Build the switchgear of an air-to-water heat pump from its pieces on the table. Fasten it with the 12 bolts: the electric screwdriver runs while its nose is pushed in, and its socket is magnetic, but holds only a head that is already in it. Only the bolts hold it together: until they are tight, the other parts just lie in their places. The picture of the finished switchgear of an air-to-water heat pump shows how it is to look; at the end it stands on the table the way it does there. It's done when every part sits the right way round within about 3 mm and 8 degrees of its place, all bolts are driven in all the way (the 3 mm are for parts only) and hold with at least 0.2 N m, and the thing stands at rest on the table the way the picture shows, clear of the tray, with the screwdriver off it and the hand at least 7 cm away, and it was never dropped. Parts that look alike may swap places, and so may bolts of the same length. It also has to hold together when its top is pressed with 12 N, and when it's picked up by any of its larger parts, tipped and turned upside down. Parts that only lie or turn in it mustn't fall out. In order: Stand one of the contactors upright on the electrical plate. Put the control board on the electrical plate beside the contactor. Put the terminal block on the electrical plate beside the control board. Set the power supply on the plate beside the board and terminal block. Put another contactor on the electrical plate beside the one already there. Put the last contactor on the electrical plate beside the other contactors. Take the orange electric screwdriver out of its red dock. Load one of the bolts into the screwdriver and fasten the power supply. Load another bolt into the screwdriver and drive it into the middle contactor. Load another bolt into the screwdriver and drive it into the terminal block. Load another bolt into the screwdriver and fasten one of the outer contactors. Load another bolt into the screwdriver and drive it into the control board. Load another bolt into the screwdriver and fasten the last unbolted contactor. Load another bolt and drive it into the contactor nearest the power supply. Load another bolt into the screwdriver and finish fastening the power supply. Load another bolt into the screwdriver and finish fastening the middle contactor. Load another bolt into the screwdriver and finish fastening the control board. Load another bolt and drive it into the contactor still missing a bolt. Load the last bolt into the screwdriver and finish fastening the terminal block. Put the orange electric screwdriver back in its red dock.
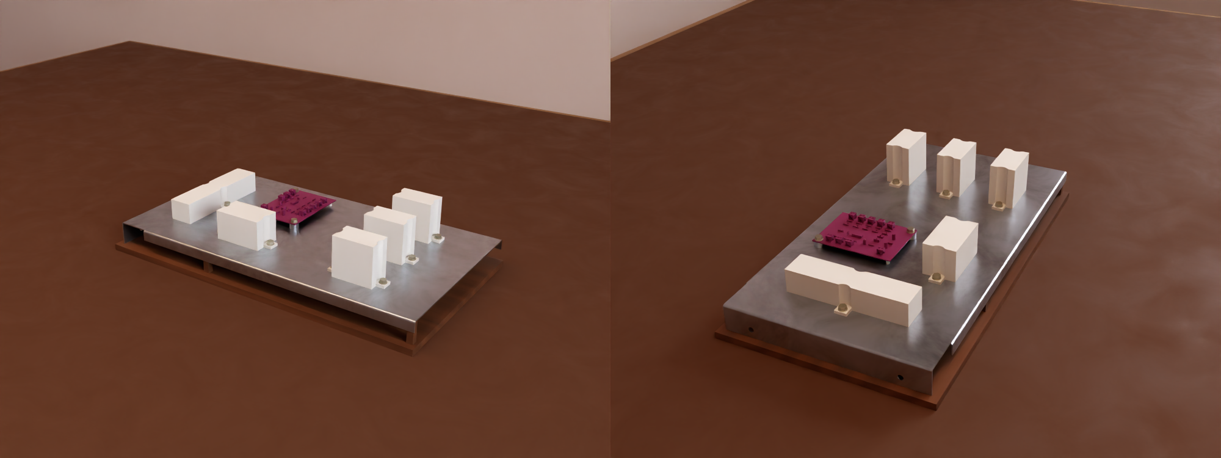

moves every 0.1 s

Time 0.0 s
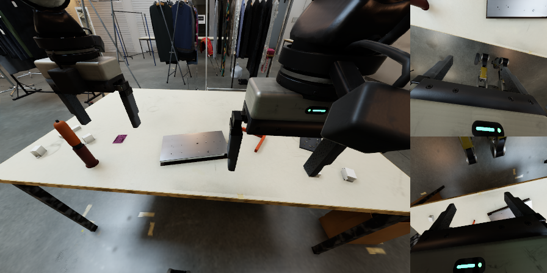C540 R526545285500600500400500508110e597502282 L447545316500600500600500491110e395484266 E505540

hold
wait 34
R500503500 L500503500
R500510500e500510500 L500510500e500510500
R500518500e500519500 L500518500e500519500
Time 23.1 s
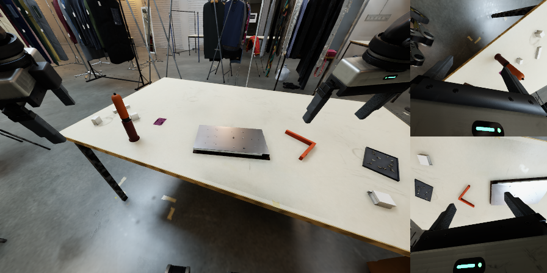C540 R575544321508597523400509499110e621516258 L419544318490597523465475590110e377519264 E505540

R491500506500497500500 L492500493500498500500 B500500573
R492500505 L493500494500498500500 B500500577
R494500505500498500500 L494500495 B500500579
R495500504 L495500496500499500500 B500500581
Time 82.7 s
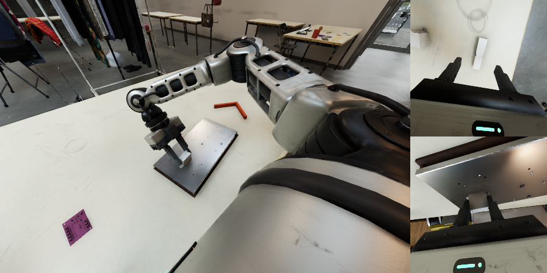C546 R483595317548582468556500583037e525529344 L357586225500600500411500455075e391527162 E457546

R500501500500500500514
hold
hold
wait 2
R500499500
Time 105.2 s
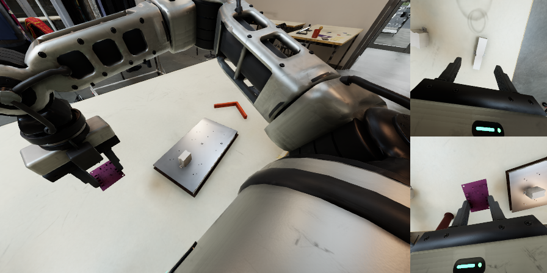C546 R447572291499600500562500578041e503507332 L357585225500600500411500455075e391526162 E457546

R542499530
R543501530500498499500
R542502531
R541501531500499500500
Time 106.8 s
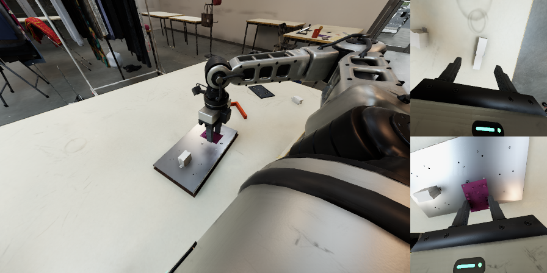C546 R508589336500600500556500583041e580527333 L357585225500600500411500455075e391526161 E457546

R501518501
R499512500
R499506499
hold
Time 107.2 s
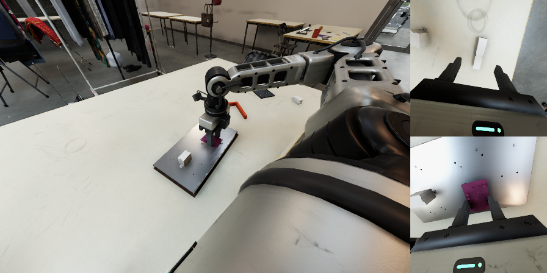C546 R508594336500600500556500583041e579528334 L357585225500600500411500455075e391526161 E457546

hold
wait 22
R500501500
R500502500
R501503500
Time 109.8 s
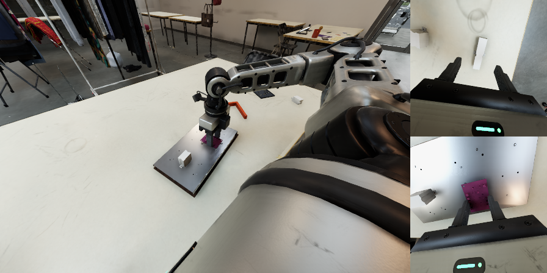C546 R508594336500600500556500583041e579528334 L357585225500600500411500455075e391526161 E457546

R501504499
R501505499501499500500
R501505500
R500504500
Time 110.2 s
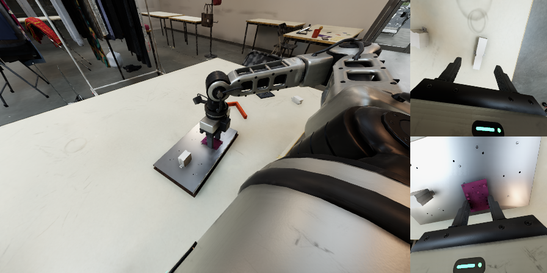C546 R509596336500600501555499583041e579528334 L357585225500600500411500455075e391526162 E457546

R500503500
R500503500
hold
R500502500
R500503500
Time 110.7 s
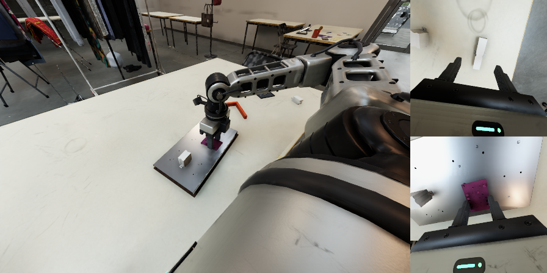C546 R508597336501600501555499583041e579528334 L357585225500600500411500455075e391526162 E457546

hold
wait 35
R500502501499501500500
R500501501
hold
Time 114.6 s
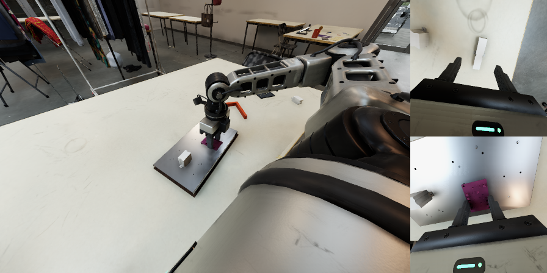C546 R508597336500600501556499583041e579528334 L357585225500600500411500455075e391526162 E457546

hold
R500501500
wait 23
R500501500500500500514
hold
hold
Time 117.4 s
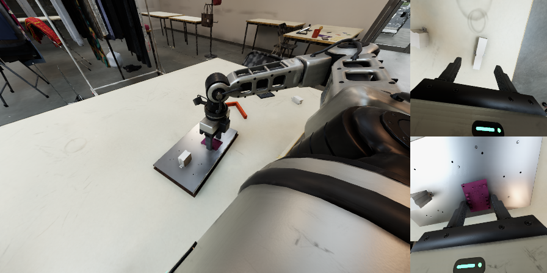C546 R508597336501600501556499583055e579528334 L357585225500600500411500455075e391526161 E457546

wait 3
R500499500
R500496500
R500490501
R500482501
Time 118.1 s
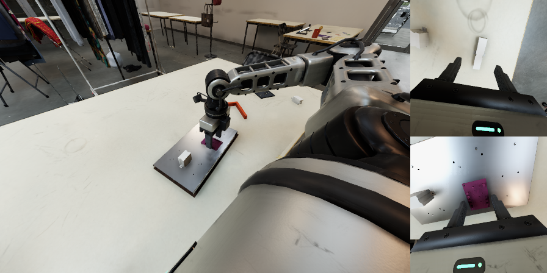C546 R508594336501600501556499583055e579528334 L357585225500600500411500455075e391526161 E457546

R501476500
R501472500
R500476500
R500484500
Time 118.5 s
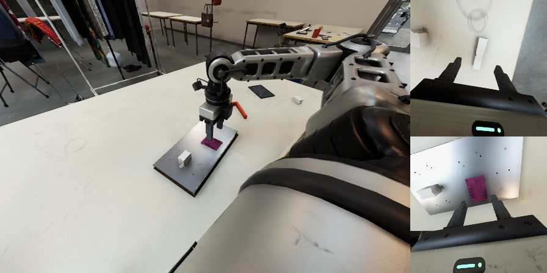C546 R509584336500600501556499583055e581527333 L357585225500600500411500455075e391526162 E457546

R500492500
hold
hold
R500500500
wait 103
L500500500500500500465
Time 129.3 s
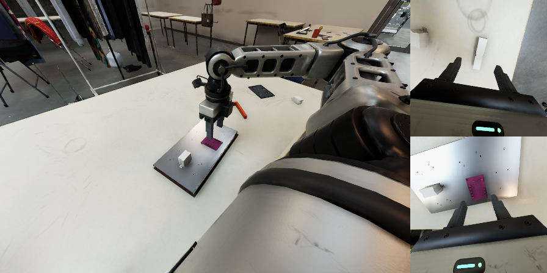C546 R509582336501600501556499583055e580526333 L357585225500600500411500455075e391526161 E457546

L500503500
L499507500
L498514500500499499500
L498520500
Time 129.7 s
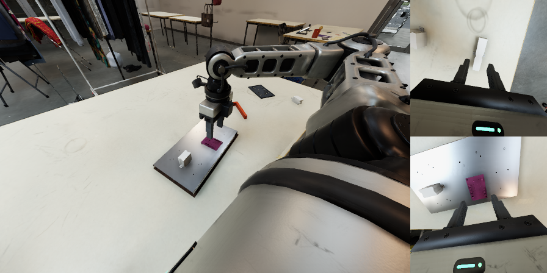C546 R509582336500600501556499583055e580526333 L356589225500600500411500454040e391527162 E457546

L499522499501500499500
L499521499501500499500
L500520499
L501520500
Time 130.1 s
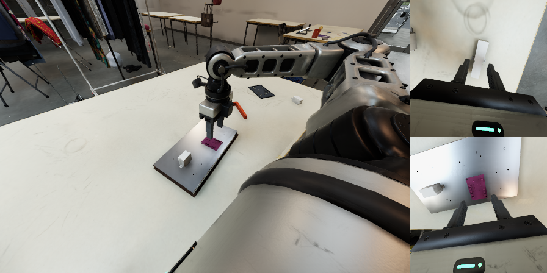C546 R509582336501600501556499583055e580526333 L356598225502600501411502454040e391529163 E457546

L501516500e498499503
L501513501
L500509501
L500505500
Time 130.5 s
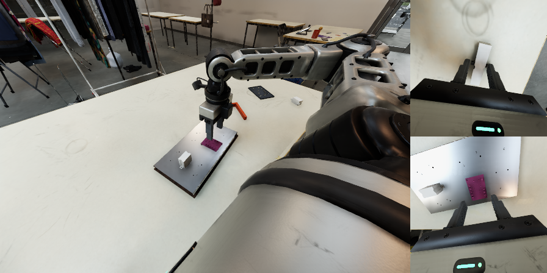C546 R509584336501600501556499583055e580527333 L356605225502600501411502454040e390530164 E457546

hold
hold
L500500500500500500460
hold
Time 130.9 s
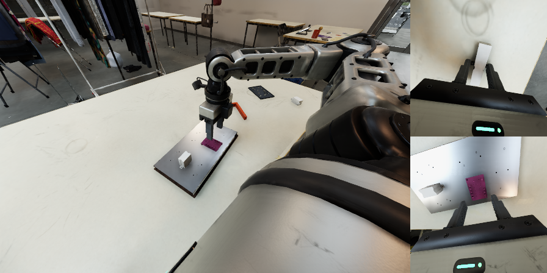C546 R509584336501600501556499583055e580527333 L356606225501600501411502454022e390530164 E457546

hold
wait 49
R499496501 L500497500
R496489504502500501500 L500492500
R493478508504500502500 L500484500
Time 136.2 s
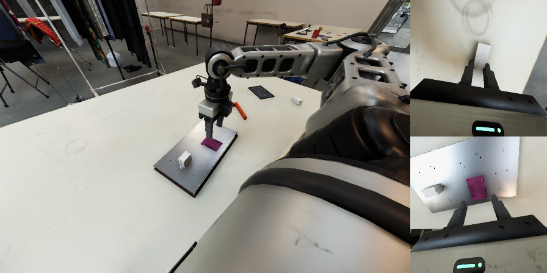C546 R508581337500600502556499583055e580526333 L357604225502600501411502454022e390530164 E457546

R490465512505500502500 L501475500
R487457515507500503500 L504467502500500501500
R485455516508500503500 L509462505501500503500
R485454516508500503500 L514459509502500504500
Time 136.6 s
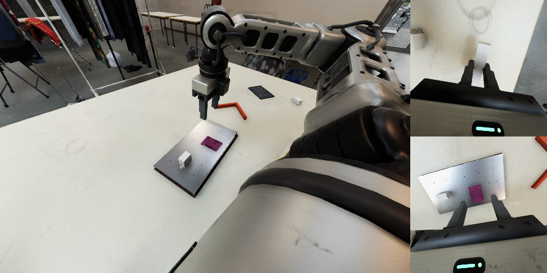C546 R503564343496599512556493582055e576522335 L358591226499600502411500454022e392528161 E457546

R485454516507500503500 L518457513502500505500
R487459514506500503500e487482503 L520457515501500505500
R490468512505500502500 L521456516502500505500
R493480508504500501500 L522456516502500505500
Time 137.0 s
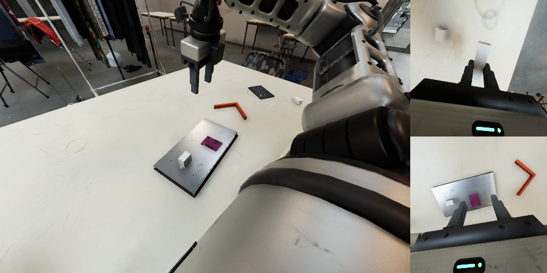C546 R497546349492597521557487581055e570514337 L367571232491599505411494454022e392525160 E457546

R496491503 L522456516502500505500e497485509
R499498501 L521457516502500505500
L520456516502500506500
L519460514502500505500
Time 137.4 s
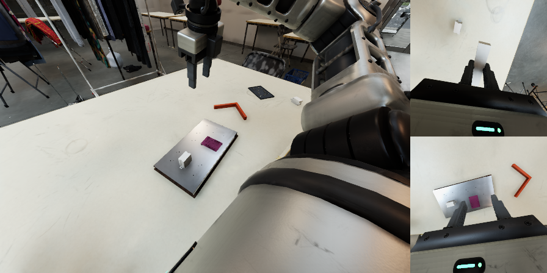C546 R496544350491597523557486581055e569513337 L376552239482598508412488453022e390519165 E457546

L516466511502500504500
L511476508501500503500
L506487505
L503495502
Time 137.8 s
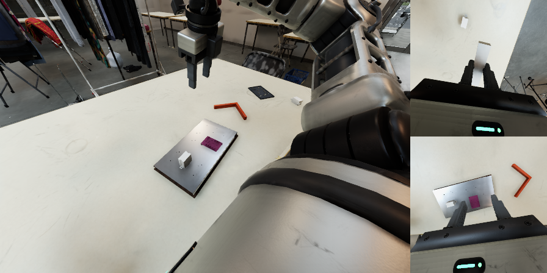C546 R496544350491597523557486581055e569513337 L381541242478597510413485453022e390514170 E457546

hold
hold
hold
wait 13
B499500502
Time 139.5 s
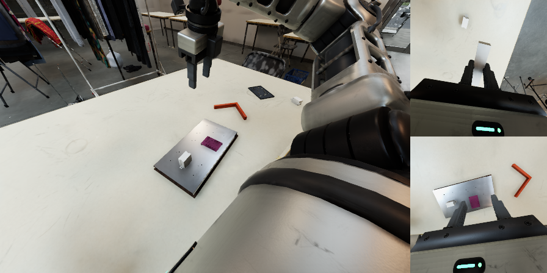C546 R496544350491597522557486581055e569513337 L382541242478597510413485453022e390514170 E457546

R497500500500499500500 L499499497501499501500 B498500507
R493500499500498500500 L499499493 B496500514
R490500498500498500500 L499500489500498500500 B493500521
R488500498500498500500 L498500487500497500500 B491500528
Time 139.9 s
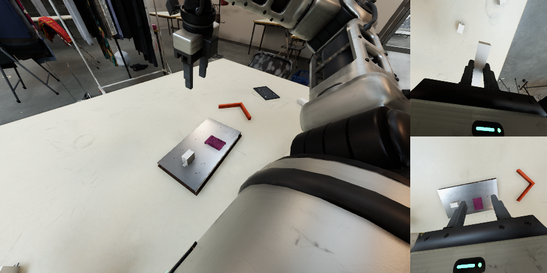C546 R493544349491597522555486583055e568513337 L381541239477597510414485451022e389515169 E457546

R487499498500497501500 L499499487500497500500 B489500534
R487499498500497501500 L499500487500497500500 B488499540
R488500498501497500500 L499500488500497500500 B486499545
R489500498501497500500 L499500488500497500500 B484499551
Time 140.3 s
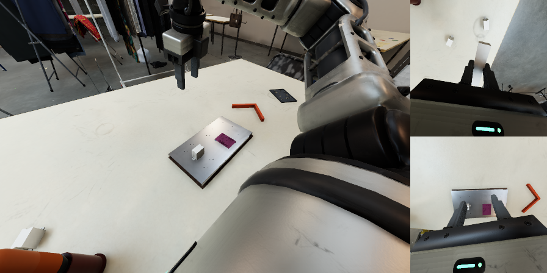C546 R487544349490597522551486585055e564511338 L381541234476597509417485447022e390517166 E457546

R489500498500497500500 L499500488499497500500 B482499556
R489499498 L499499488500498500500 B481499561
R489500498500498500500 L499499490500498500500 B480499566
R490500497500497500500 L499500490500498500500 B478499570
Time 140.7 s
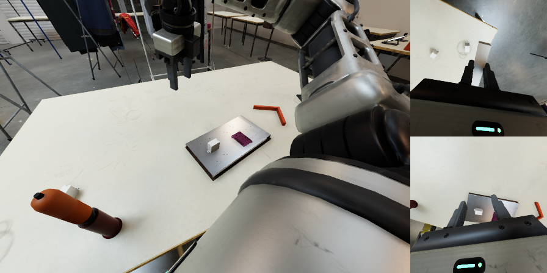C546 R482544348489597521548486587055e561510339 L380541229476597508418485444022e391519164 E457546

R492500498 L500500491500498500500 B477499573
R493499498500498501500 L500500492500498500500 B476498576
R494500499 L500500494 B475498579
R495500499500499500500 L500499494499499500500 B475498581
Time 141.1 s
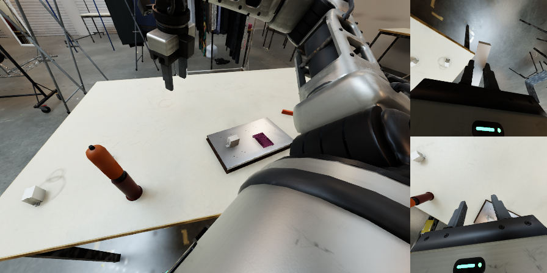C546 R479544347488597521545487588055e559509340 L380541226476597507420485442022e391520162 E457546

R495500498 L500499494500498500500 B475498582
R496500499500499500500 L500500496 B474498583
R498500499 B474498584
R499500499 L501499498 B474498584
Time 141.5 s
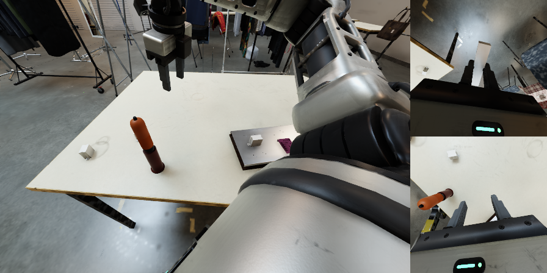C546 R478544347488597521544486589055e557509340 L380541224476597507421485441022e392521161 E457546

L500500499 B474498583
L500500500 B474498582
R502500500 L500500502 B475498580
R503500501 L500500503 B476498578
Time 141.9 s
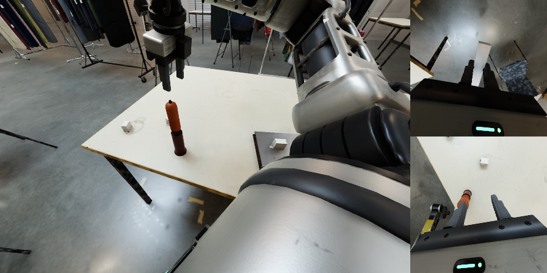C546 R478544347488597521545486589055e557509340 L380541224476597507421485441022e392521161 E457546

R504500502500501500500 L500500504499501500500 B477499575
R505500501 L500499505 B477499572
R506500501501501500500 L500500506500501500500 B478499568
R507500502500502500500 L501500507500502500500 B480499564
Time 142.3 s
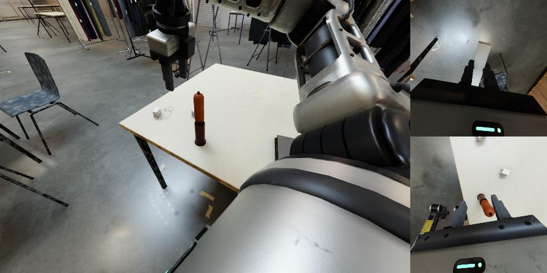C546 R480544347489597522546486588055e558509340 L380541227476597507420485442022e392520162 E457546

R508500503500502500500 L501500508500502500500 B482499560
R508500503500502500500 L501500510500502500500 B483499555
R510500502500502500500 L501499510500502500500 B484499549
R511500502500502500500 L501499510500502500500 B486499543
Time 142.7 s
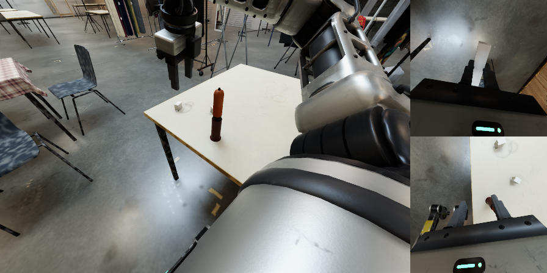C546 R484544348489597522549486586055e560510340 L380541231477597508418485445022e391519163 E457546

R511500502500502500500 L501500511500502500500e498493506 B488499538
R511500503500502500500 L501500512500503500500 B491500532
R511500502500503500500 L501500512500503500500 B493500526
R512500502500503500500 L501500513500503500500 B494500519
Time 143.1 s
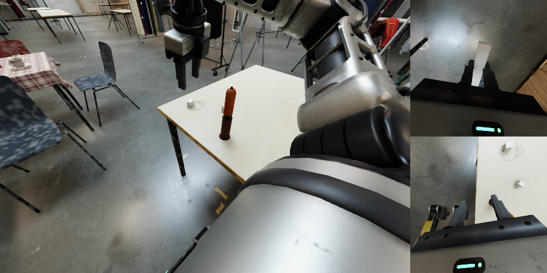C546 R489544349490597522552486584055e564512339 L381541236477597508416485448022e391516165 E457546

R513500502500503500500 L501500513500503500500 B496500512
R514500502500503500500 L502499514500503500500 B498500505
R512501502500503500500 L502500513500503500500 B493500501
R510501502500503500500 L502500511 B479500500
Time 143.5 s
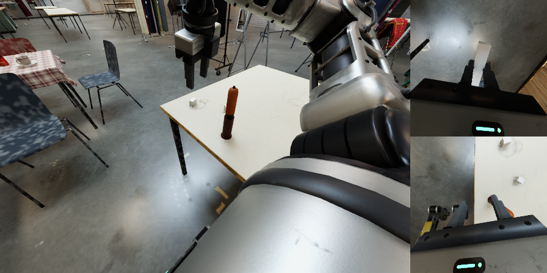C546 R495545350491597522556486582055e568514338 L382541241478597509413485452022e390514169 E457546

R508499499 L502499505501501500500 B463500500
R506498498 L502498501501501501500 B452500500
R502499499 B449500500
B452500500
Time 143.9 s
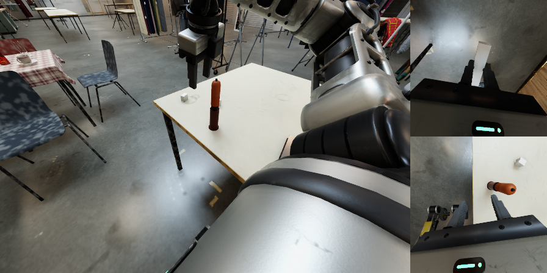C546 R496544350491597523556486581055e567514339 L382541243477597510413484453022e388514172 E457546

B463500500
B479500500
B494500499
R500501502 L498502503 B501500495
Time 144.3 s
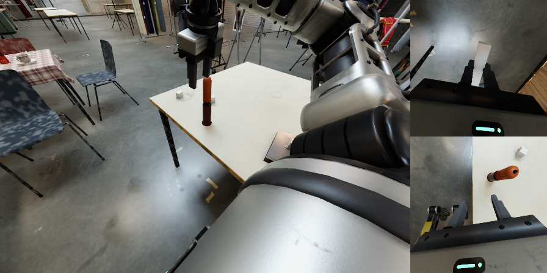C546 R496544350491597523556486581055e569514337 L382541243477597510413484453022e390514169 E457546

R505501501500501500500 L500501506500501499500 B502500488
R510500500500503500500 L502499509500502500500 B501500481
R513500501500503500500 L503499512500503500500 B500500474
R513500501500503500500 L503500513500503500500 B499500468
